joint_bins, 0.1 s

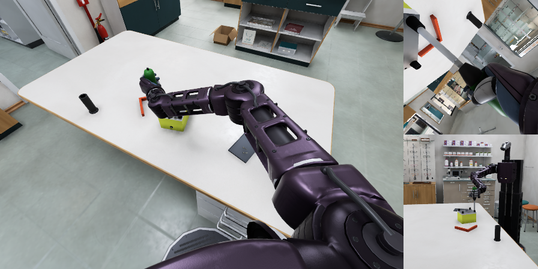R joints 78 15 -104 71 -11 -52 18, 717 -25 1001, 86 -50 -11, 49 86 -10, 0, tips 12 37 100, 17 38 103, 5 28 99, -10 38 102, -24 40 90. Torso joints 697. Base. Head -18 54. Camera 122 -24 1409, 56 -18 -81, -31 -95 0

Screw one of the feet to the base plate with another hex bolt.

128 127 128 127 128 128 128 0 128 128 128 128 128 128 128 128 128 128 128 128 128 128 128 128 128 128 128 128 128
